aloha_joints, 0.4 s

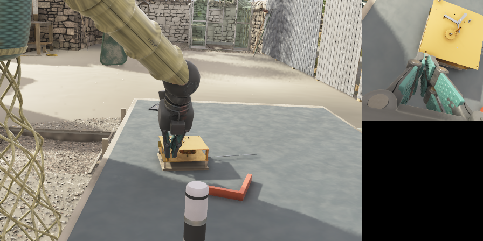R joints 85 33 58 98 -69 -40 114, 647 -13 82, -20 44 -88, 91 42 0, 6. Torso joints 820. Camera 915 -993 428, -23 94 -26, 97 25 5
[1.491, 0.569, 1.017, 1.718, -1.201, -0.701, 1.988, 0.05, 0.820]

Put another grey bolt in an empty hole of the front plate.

[1.515, 0.536, 0.986, 1.727, -1.239, -0.683, 2.051, 0.00, 0.820]
